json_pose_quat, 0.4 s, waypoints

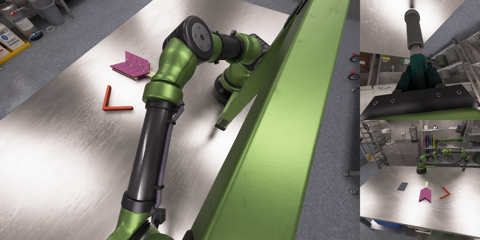R -76 667 919, -45 55 -71, -77 -64 0, 37. Camera 11 450 1282, 21 -34 -92, -85 -52 0
{"arm": {"position": [-0.076, 0.667, 0.919], "rotation": [0.163, -0.835, 0.394, 0.347], "gripper": 0.037}}

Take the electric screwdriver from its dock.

{"arm": {"position": [-0.076, 0.667, 0.984], "rotation": [0.164, -0.836, 0.393, 0.347], "gripper": 0.001}}
